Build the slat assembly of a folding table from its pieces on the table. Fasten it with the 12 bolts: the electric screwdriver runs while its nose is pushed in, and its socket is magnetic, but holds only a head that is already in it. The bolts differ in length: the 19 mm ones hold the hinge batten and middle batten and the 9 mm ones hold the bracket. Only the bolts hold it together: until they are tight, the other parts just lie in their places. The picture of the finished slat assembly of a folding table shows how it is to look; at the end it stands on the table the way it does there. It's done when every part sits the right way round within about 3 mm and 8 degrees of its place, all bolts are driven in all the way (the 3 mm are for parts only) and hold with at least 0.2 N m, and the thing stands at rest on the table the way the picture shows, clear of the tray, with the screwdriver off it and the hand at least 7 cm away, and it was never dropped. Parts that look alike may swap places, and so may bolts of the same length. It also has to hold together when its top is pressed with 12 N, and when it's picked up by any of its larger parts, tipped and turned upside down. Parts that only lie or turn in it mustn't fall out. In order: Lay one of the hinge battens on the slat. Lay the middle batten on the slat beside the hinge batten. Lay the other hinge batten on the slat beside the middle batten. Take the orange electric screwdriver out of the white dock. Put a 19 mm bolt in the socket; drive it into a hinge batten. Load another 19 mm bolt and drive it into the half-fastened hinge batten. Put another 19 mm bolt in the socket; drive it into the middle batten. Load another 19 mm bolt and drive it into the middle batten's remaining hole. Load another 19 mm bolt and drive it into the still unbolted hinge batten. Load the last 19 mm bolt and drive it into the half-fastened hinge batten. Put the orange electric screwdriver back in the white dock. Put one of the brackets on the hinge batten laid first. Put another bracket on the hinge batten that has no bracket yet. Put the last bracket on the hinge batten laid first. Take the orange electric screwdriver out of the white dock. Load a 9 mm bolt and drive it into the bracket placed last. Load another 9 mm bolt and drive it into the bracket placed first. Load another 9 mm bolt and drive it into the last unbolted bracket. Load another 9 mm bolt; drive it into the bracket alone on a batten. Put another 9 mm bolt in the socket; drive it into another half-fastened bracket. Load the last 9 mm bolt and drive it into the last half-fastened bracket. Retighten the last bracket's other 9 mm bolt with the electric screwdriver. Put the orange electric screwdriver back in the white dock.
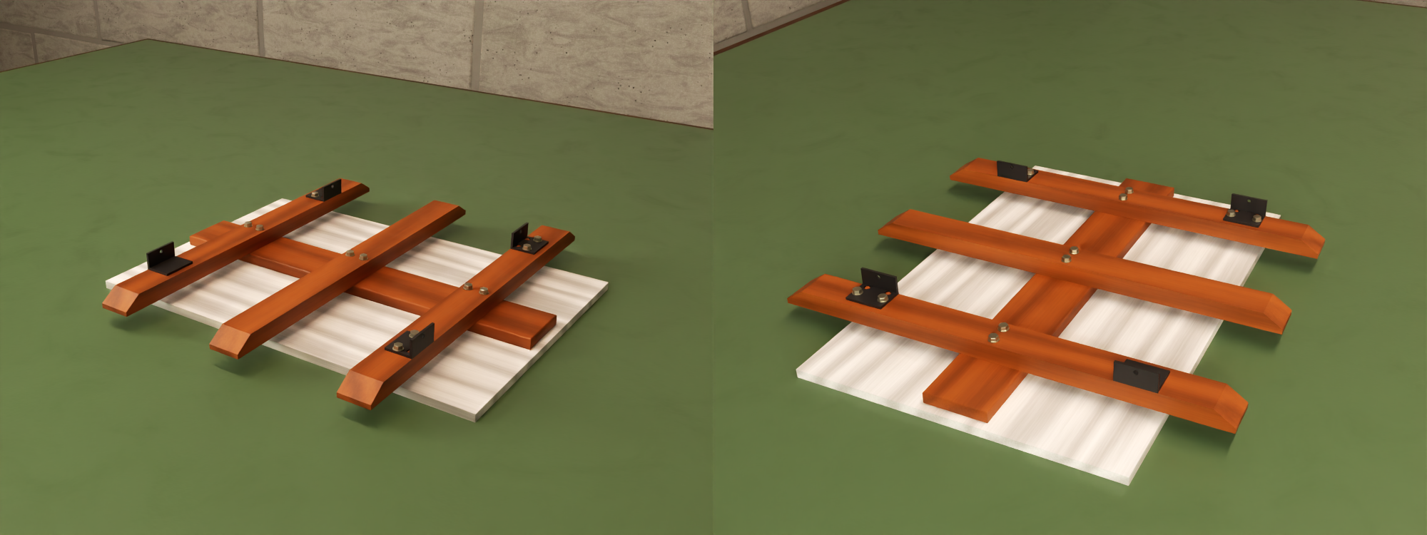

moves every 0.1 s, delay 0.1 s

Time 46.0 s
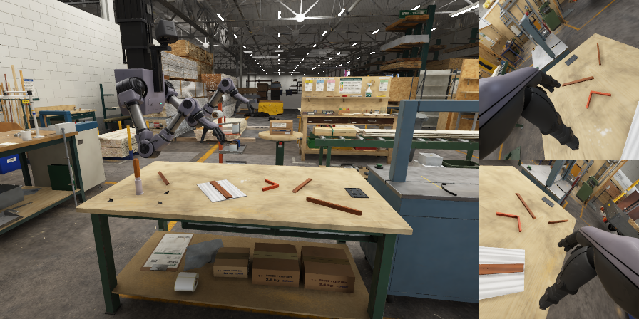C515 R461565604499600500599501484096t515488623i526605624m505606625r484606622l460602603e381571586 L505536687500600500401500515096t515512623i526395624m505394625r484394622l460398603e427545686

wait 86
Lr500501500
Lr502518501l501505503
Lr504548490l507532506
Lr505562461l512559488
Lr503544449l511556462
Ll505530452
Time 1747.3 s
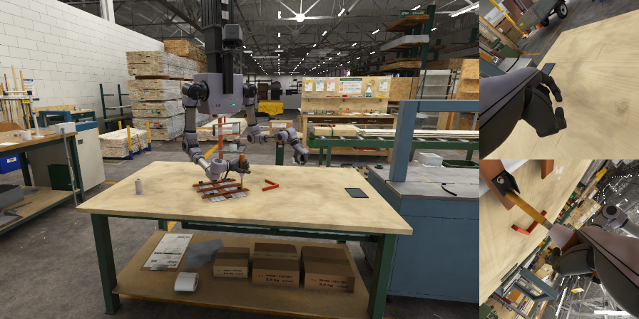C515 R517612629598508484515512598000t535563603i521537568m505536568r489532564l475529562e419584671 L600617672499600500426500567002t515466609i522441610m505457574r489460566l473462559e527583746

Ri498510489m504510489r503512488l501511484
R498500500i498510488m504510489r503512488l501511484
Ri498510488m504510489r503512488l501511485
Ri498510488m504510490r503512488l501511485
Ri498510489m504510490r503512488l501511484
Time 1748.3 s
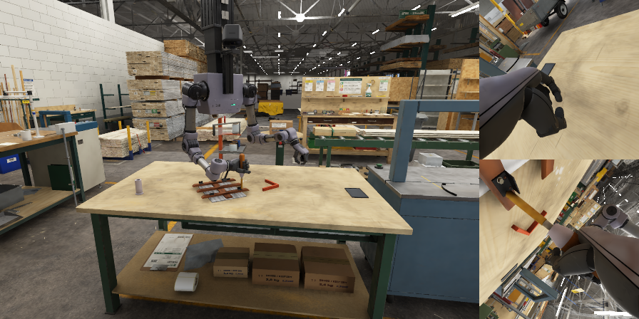C515 R517612630598508484515513598000t535563603i521537568m505536568r489532564l475529562e419584671 L600617672499600500426500567002t515466609i522441610m505457574r489460566l473462559e527583746

Ri498510489m504510490r503512488l501511484
Ri498510489m504510490r503512488l501511484
Ri498510489m504510489r503512488l501511485
Ri498510489m504510489r503511488l501511485
Ri498510489m504510489r503511488l501511484
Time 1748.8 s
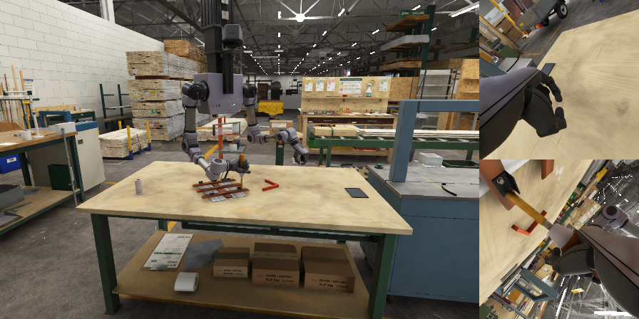C515 R517612630598508484515513598000t535563603i521537568m505536568r489532564l475529562e419584671 L600617672499600500426500567002t515466609i522441610m505457574r489460566l473462559e527583746

Ri498509488m504510489r503511488l501511484
Ri498509488m504510490r503512488l501511484
Ri498510489m504510490r503512488l501511485
Ri498510489m504510490r503512488l501511485
Ri498510489m504510489r503512488l501511484
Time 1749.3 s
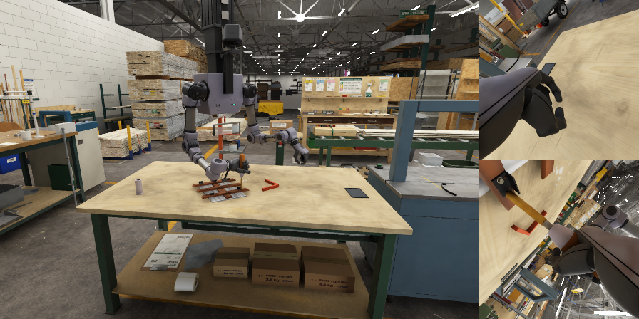C515 R517612630598508484515513598000t535563603i521537568m505536568r489532564l475529562e419584671 L600617672499600500426500567002t515466609i522441610m505457574r489460566l473462559e527583746

Ri498510489m504510489r503512488l501511484
Ri498510489m504510489r503512488l501511484
Ri498510489m504510490r503512488l501511485
Ri498510489m504510490r503512488l501511485
Ri498510489m504510490r503512488l501511484
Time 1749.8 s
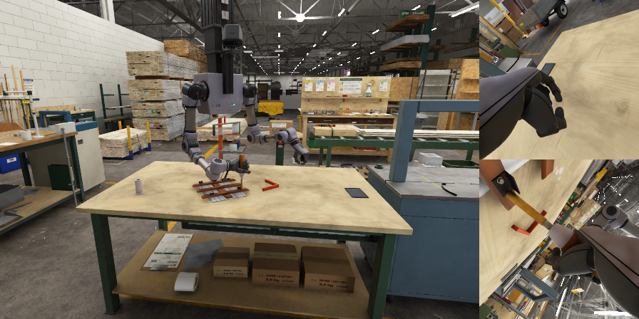C515 R517612630598508484515513598000t535563603i521537568m505536568r489532564l475529562e419584671 L600617672499600500426500567002t515466609i522441610m505457574r489460566l473462559e527583746

Ri498510489m504510489r503512488l501511484
Ri498510489m504510489r503512488l501511484
Ri498510489m504510489r503512488l501511485
Ri498510488m504510490r503512488l501511485
Ri498510488m504510490r503512488l501511484
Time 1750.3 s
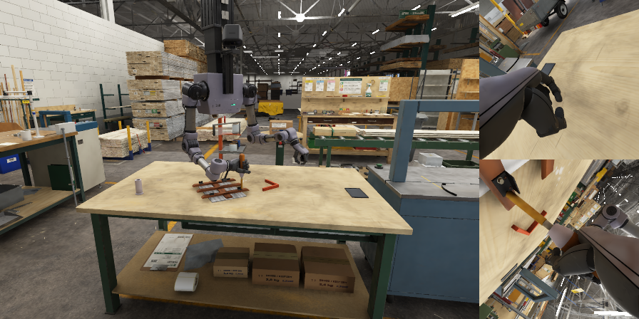C515 R517612630598508484515513598000t535563603i521537568m505536568r489532564l475529562e419584671 L600617672499600500426500567002t515466609i522441610m505457574r489460566l473462559e527583746

Ri498510489m504510490r503512488l501511484
Ri498510489m504510489r503512488l501511484
Ri498510489m504510489r503512488l501511485
Ri498510489m504510489r503512488l501511485
Ri498510489m504510490r503512488l501511484
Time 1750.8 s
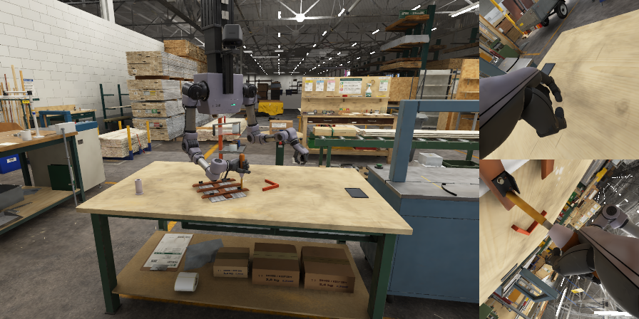C515 R517612630598508484515513598000t535563603i521537568m505536568r489532564l475529562e419584671 L600617672499600500426500567002t515466609i522441610m505457574r489460566l473462559e527583746

Ri498510488m504510490r503512488l501511484
Ri498510488m504510490r503512488l501511484
Ri498510489m504510489r503512488l501511485
R499502500i498510489m504510489r503512488l501511485
R499503500i498510489m504510489r503512488l501511484
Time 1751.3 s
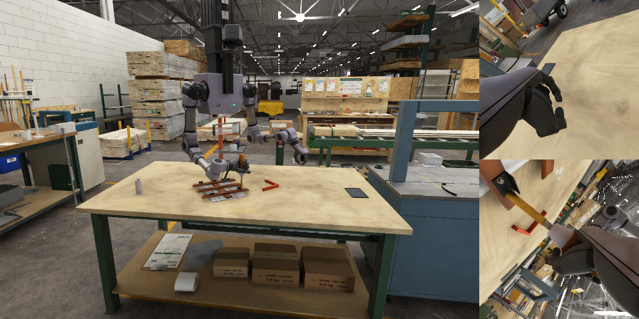C515 R517612630598508484515513598000t535563603i521537568m505536568r489532564l475529562e419584671 L600617672499600500426500567002t515466609i522441610m505457574r489460566l473462559e527583746

Ri498510489m504510490r503512488l501511484
R499503501i498510489m504510490r503512488l501511484
R499503501i498510488m504510490r503512488l501511485
R499504501i498509488m504510489r503512488l501511485
Ri498510488m504510489r503512488l501511485
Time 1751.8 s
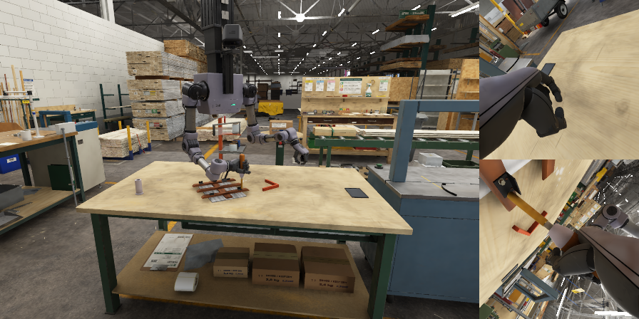C515 R517613629598509484515513598000t535563603i521537568m505536568r489532564l475529562e419584671 L600617672499600500426500567002t515466609i522441610m505457574r489460566l473462559e527583746

Ri498510489m504510489r503512488l501511484
Ri498510489m504510490r503512488l501511484
R499503501i498510489m504510490r503512488l501511484
R499504501i498510489m504510490r503512488l501511485
Ri498510489m504510489r503512488l501511485
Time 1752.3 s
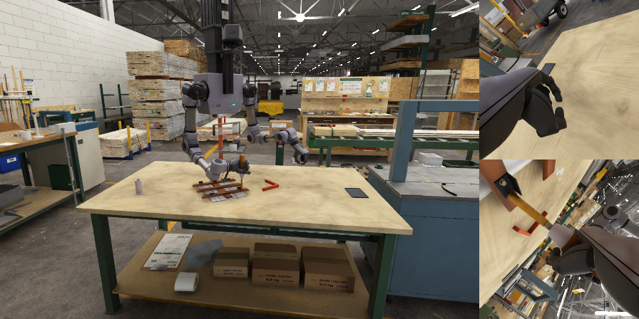C515 R517613629598509484515513598000t535563603i521537568m505536568r489532564l475529562e419584671 L600617672499600500426500567002t515466609i522441610m505457574r489460566l473462559e527583746

Ri498510489m504510489r503512488l501511484
Ri498510489m504510489r503512488l501511484
R498503501i498510488m504510490r503512488l501511484
Ri498510488m504510490r503512488l501511485
Ri498510489m504510490r503512488l501511485
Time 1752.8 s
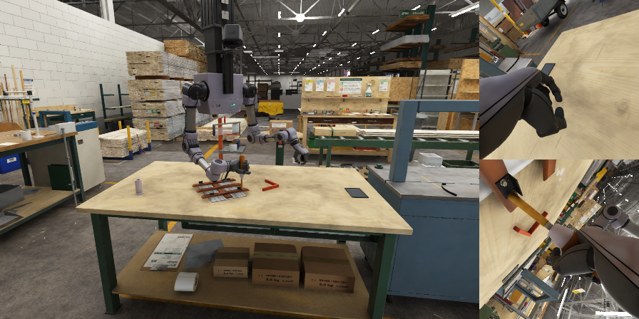C515 R517613629598509484515513598000t535563603i521537568m505536568r489532564l475529562e419585671 L600617672499600500426500567002t515466609i522441610m505457574r489460566l473462559e527583746

R498503501i498510489m504510489r503512488l501511485
R498504501i498510489m504510489r503512488l501511484
Ri498509488m504510489r503512488l501511484
Ri498509488m504510490r503512488l501511484
Ri498510488m504510490r503512488l501511485
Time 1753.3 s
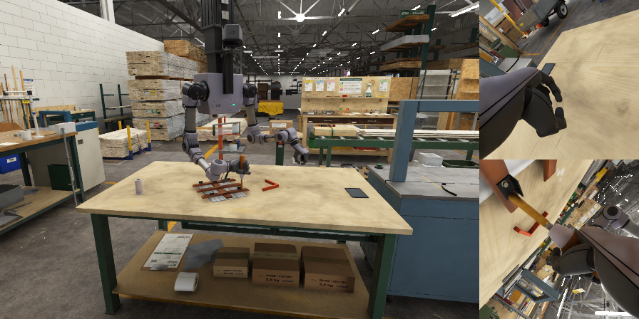C515 R517614629598509484515513598000t535563603i521537568m505536568r489532564l475529562e419585671 L600617672499600500426500567002t515466609i522441610m505457574r489460566l473462559e527583746

Ri498510489m504510490r503512488l501511485
Ri498510489m504510489r503512488l501511485
R498504501i498510489m504510489r503512488l501511484
Ri498510489m504510489r503512488l501511484
Ri498510489m504510489r503512488l501511485
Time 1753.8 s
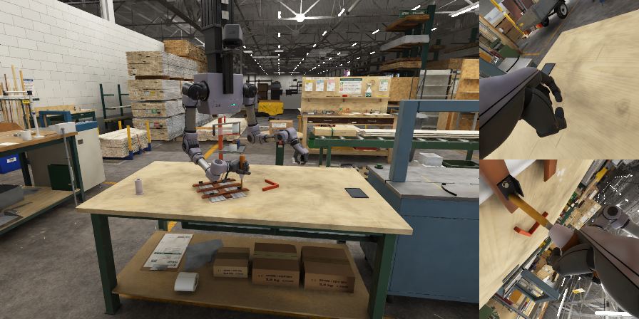C515 R517614629598509484515513598000t535563603i521537568m505536568r489532564l475529562e419585671 L600617672499600500426500567002t515466609i522441610m505457574r489460566l473462559e527583746

Ri498510489m504510490r503512488l501511485
Ri498509488m504510490r503512488l501511485
Ri498509488m504510490r503512488l501511484
R499504501i498509488m504510489r503512488l501511484
Ri498509488m504510489r503511488l501511484
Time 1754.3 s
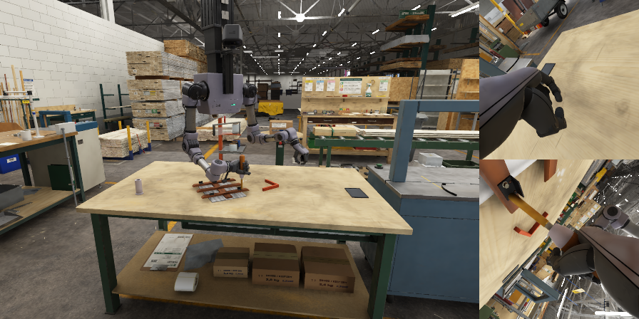C515 R517614629598509485514512598000t535563603i521537568m505536568r489532564l475529562e419585671 L600617672499600500426500567002t515466609i522441610m505457574r489460566l473462559e527583746

Ri498510489m504510489r503512488l501511484
R498503501i498510489m504510489r503512488l501511484
Ri498510489m504510489r503512488l501511484
Ri498510488m504510489r503512488l501511484
R498504501i498509488m504510489r503512488l501511484
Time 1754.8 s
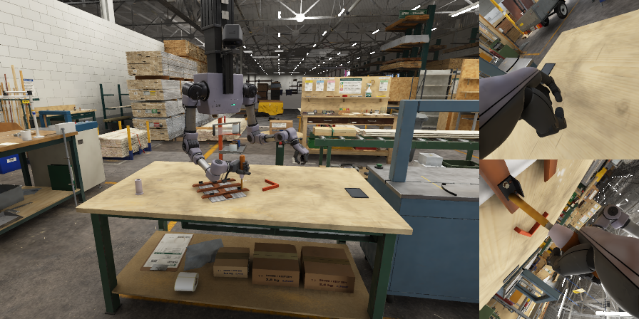C515 R517614629598509484515512598000t535563603i521537568m505536568r489532564l475529562e419585671 L600617672499600500426500567002t515466609i522441610m505457574r489460566l473462559e527583746

Ri498509488m504510489r503512488l501511484
Ri498510489m504510489r503512488l501511484
Ri498510489m504510489r503512488l501511484
R498503501i498510489m504510489r503512488l501511484
Ri498510489m504510489r503512488l501511484
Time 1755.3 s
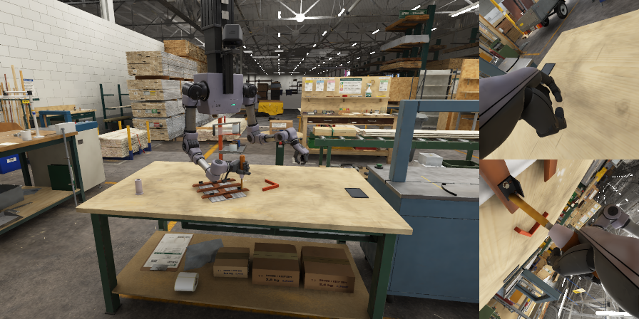C515 R518614629598510484515512598000t535563603i521537568m505536568r489532564l475529562e419585671 L600617672499600500426500567002t515466609i522441610m505457574r489460566l473462559e527583746

Ri498509488m504510489r503512488l501511484
Ri498509488m504510489r503512488l501511484
R498504501i498510488m504510489r503512488l501511485
Ri498510489m504510489r503512488l501511485
Ri498510489m504510489r503511488l501511484
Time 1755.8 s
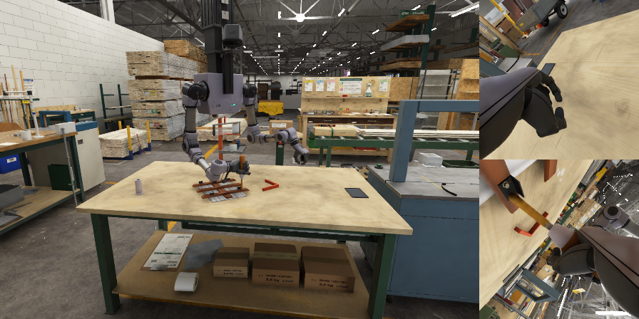C515 R517614629598509484515512598000t535563603i521537568m505536568r489532564l475529562e419585671 L600617672499600500426500567002t515466609i522441610m505457574r489460566l473462559e527583746

Ri498510489m504510489r503511488l501511484
Ri498510489m504510489r503511488l501511484
R498503501i498509488m504510490r503512488l501511485
Ri498509488m504510490r503512488l501511485
Ri498509488m504510489r503512488l501511484
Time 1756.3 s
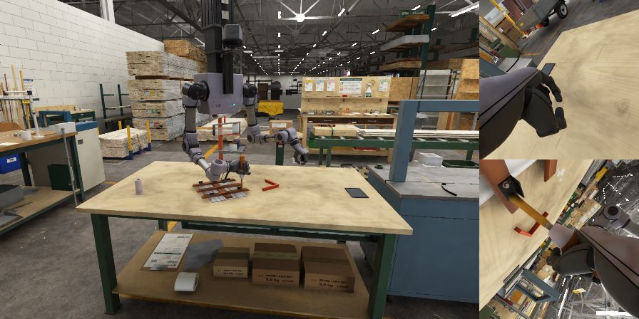C515 R517614629598509484515512598000t535563603i521537568m505536568r489532564l475529562e419585671 L600617672499600500426500567002t515466609i522441610m505457574r489460566l473462559e527583746

Ri498510489m504510489r503512488l501511484
Ri498510489m504510489r503512488l501511484
Ri498510489m504510489r503512488l501511484
Ri498510488m504510489r503512488l501511485
Ri498509488m504510489r503512488l501511485
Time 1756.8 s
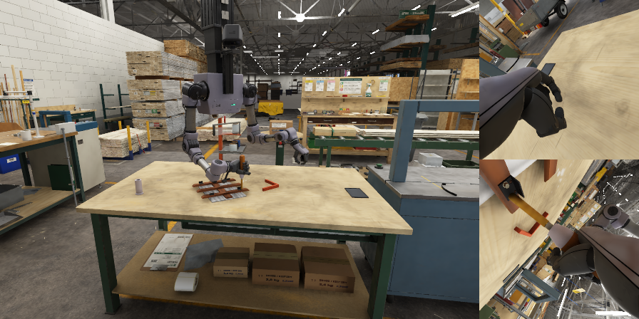C515 R517614629598509484515512598000t535563603i521537568m505536568r489532564l475529562e419585671 L600617672499600500426500567002t515466609i522441610m505457574r489460566l473462559e527583746

Ri498510488m504510489r503512488l501511484
Ri498510489m504510489r503511488l501511484
Ri498510489m504510489r503512488l501511484
Ri498510489m504510489r503512488l501511485
Ri498509488m504510489r503512488l501511485
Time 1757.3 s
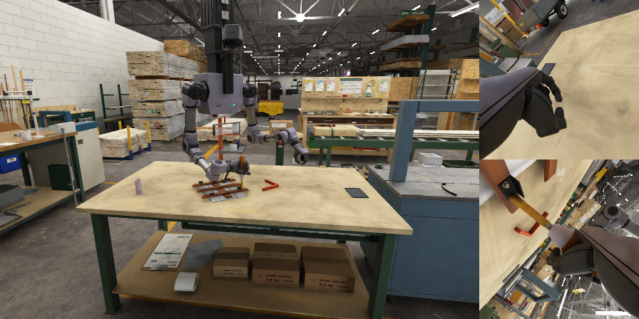C515 R517614629598509484515512598000t535563603i521537568m505536568r489532564l475529562e419585671 L600617672499600500426500567002t515466609i522441610m505457574r489460566l473462559e527583746

R500503500501500501500i498509488m504510489r503512488l501511484
R503501499502500503500i498510488m504510489r503511488l501511484
R507502496504500508500i498510489m504510490r503512488l501511484
R511504494506500512500i498510489m504510490r503512488l501511485
R514508492508500515500i498510489m504510489r503512488l501511485
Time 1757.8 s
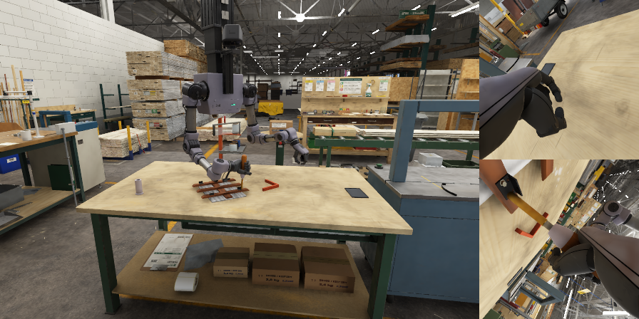C515 R520615628597518485514510599000t535563603i521537568m505536568r489532564l475529562e421585670 L600617672499600500426500567002t515466609i522441610m505457574r489460566l473462559e527583746

R516511492509500518500i498509488m504510489r503511488l501511484
R516513493510500518500i498509488m504510489r503511488l501511484
R515513494509500518500i498509488m504510489r503511488l501511484
R511512495508500516500i498510489m504510490r503512488l501511484
R507509497506500512500i498510489m504510490r503512488l501511485
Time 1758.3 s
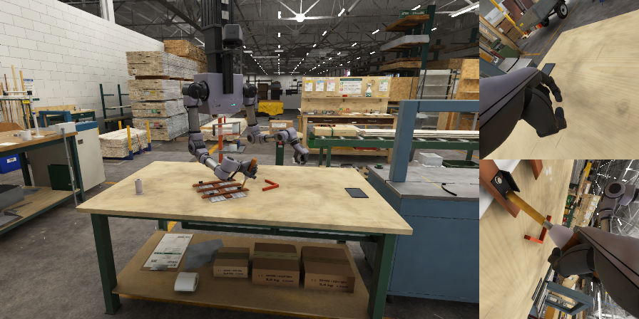C515 R528622624588547489513499599000t535563603i521537568m505536568r489532564l475529562e431585661 L600617672500600500426500567002t515466609i522441610m505457574r489460566l473462559e527583746

R504505498504500508500i498510489m504510490r503512488l501511485
R501500499i498510489m504510489r503512488l501511484
R500494499i498510489m504510489r503512488l501511484
R499490498501501501500i498510489m504510489r503512488l501511484
R494486500498501496500i498510489m504510489r503512488l501511484
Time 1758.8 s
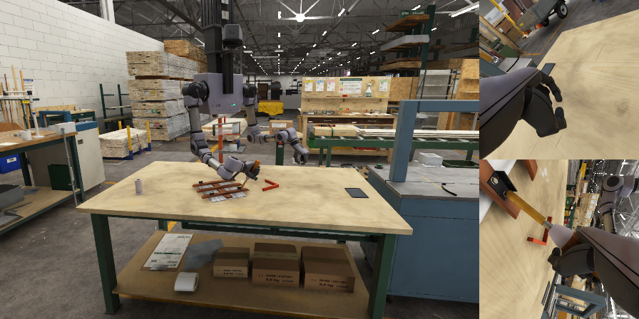C515 R529623623583555492513496599000t535563603i521537568m505536568r489532564l475529562e435584658 L600617672499600500426500567002t515466609i522441610m505457574r489460566l473462559e527583746

R486484503494500488500i498510489m504510489r503512488l501511484
R477484508491500482500i498510489m504510489r503512488l501511484
R472484509489500479500i498510489m504510490r503512488l501511484
R472487508489500479500i498510489m504510490r503512488l501511484
R474490507490500480500i498510489m504510490r503512488l501511484
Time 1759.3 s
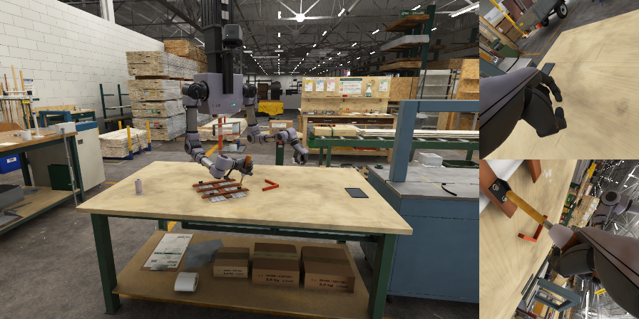C515 R520614626595530486513505599000t535563603i521537568m505536568r489532564l475529562e424585664 L600617672499600500426499567002t515466609i522441610m505457574r489460566l473462559e527583746

R480494506492500485500i498510489m504510489r503512488l501511484
R487497505495500490500i498510488m504510489r503512488l501511484
R494499502497501495500i498510488m504510489r503512488l501511484
Ri498510489m504510489r503512488l501511485
Ri498510489m504510490r503512488l501511485
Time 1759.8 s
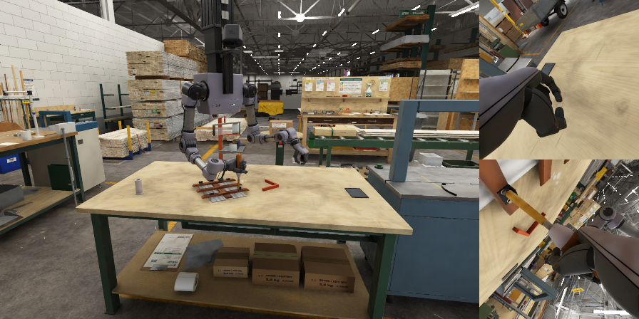C515 R513611628598508484515513598000t535563603i521537568m505536568r489532564l475529562e415584671 L600617672499600500426499567002t515466609i522441610m505457574r489460566l473462559e527583746

R500500500i498510489m504510490r503512488l501511484
Ri498510489m504510490r503512488l501511484
Ri498510489m504510489r503512488l501511484
Ri498510489m504510489r503512488l501511484
Ri498510489m504510489r503512488l501511484
Ri498510489m504510490r503512488l501511485
Ri498510489m504510490r503512488l501511485
Ri498510489m504510490r503512488l501511484
Ri498510489m504510489r503512488l501511484
Ri498510489m504510489r503512488l501511484
Ri498510489m504510489r503512488l501511484
Ri498510489m504510490r503512488l501511484
Ri498510489m504510490r503512488l501511484
Ri498510489m504510490r503512488l501511485
Ri498510489m504510489r503512488l501511485
Ri498510489m504510489r503512488l501511484
Ri498510489m504510489r503512488l501511484
Ri498510489m504510489r503512488l501511484
Ri498510489m504510490r503512488l501511484
Ri498510489m504510490r503512488l501511484
Ri498510489m504510490r503512488l501511484
Ri498510489m504510489r503512488l501511484
Ri498510489m504510489r503512488l501511485
Ri498510489m504510489r503512488l501511485
Ri498510489m504510490r503512488l501511484
Ri498510488m504510490r503512488l501511484
Ri498510488m504510490r503512488l501511484
R500499499i498510489m504510489r503512488l501511484
R500500497i498510489m504510489r503512488l501511484
R500500496i498510489m504510489r503512488l501511484
Ri498510489m504510490r503512488l501511485
Ri498510489m504510490r503512488l501511485
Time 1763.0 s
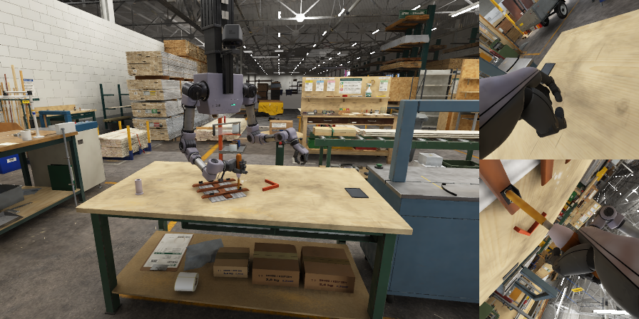C515 R513612627598508483515513598000t535563603i521537568m505536568r489532564l475529562e415584670 L600617672499600500426500567002t515466609i522441610m505457574r489460566l473462559e527583746

Ri498510489m504510490r503512488l501511484
R500499500i498510489m504510489r503512488l501511484
Ri498510489m504510489r503512488l501511484
R500502500i498510489m504510489r503512488l501511484
R500504500i498510489m504510490r503512488l501511484
R500505500i498510489m504510490r503512488l501511484
R500505500i498510489m504510490r503512488l501511484
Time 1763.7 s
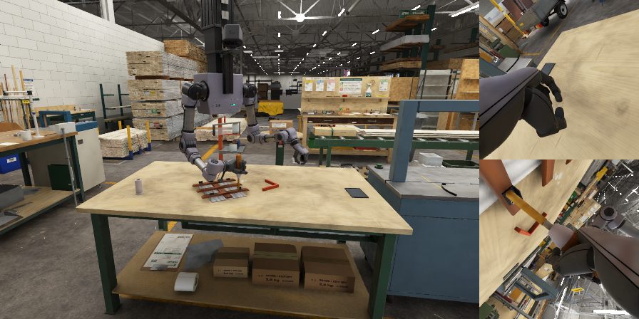C515 R513612627598508483515512598000t535563603i521537568m505536568r489532564l475529562e415584670 L600617672499600500426499567002t515466609i522441610m505457574r489460566l473462559e527583746

R500505500i498510489m504510489r503512488l501511485
R500503500500499500500i498510489m504510489r503512488l501511485
R499503500i498509488m504510489r503512488l501511484
R499503500i498509488m504510489r503512488l501511484
Ri498509488m504510489r503512488l501511484
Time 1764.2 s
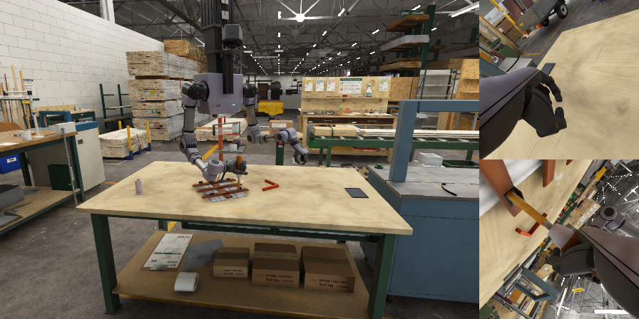C515 R513613627598509484515512598000t535563603i521537568m505536568r489532564l475529562e415584669 L600617672499600500426500567002t515466609i522441610m505457574r489460566l473462559e527583746

R499503500i498510489m504510489r503512488l501511485
R499503500i498510489m504510490r503512488l501511485
R499503500i498510489m504510490r503512488l501511484
R499503500i498509488m504510489r503512488l501511484
R499504500i498509488m504510489r503512488l501511484
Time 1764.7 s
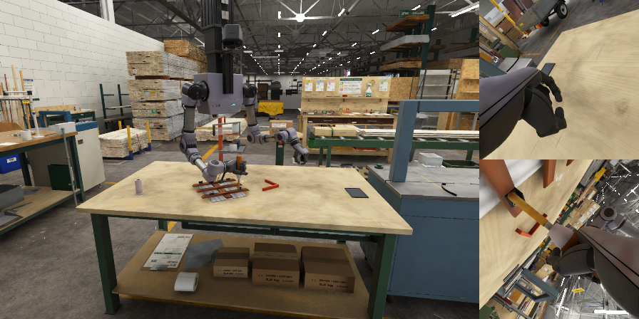C515 R513614627598509485514512598000t535563603i521538568m505536569r489532564l475530562e416584669 L600617672499600500426500567002t515466609i522441610m505457574r489460566l473462559e527583746

Ri498509488m504510489r503512488l501511484
Ri498509488m504510489r503512488l501511484
Ri498509488m504510489r503512488l501511484
Ri498509488m504510489r503512488l501511484
Ri498509488m504510489r503511488l501511484
